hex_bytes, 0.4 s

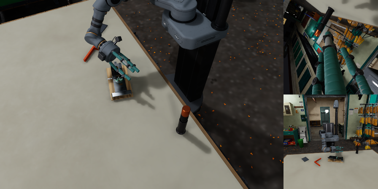R -61 863 763, 71 23 -66, -1 95 33, 55. Base. Camera 1025, -1 81 59, 100 2 0

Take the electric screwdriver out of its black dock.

79065BB024994D7873912800800800
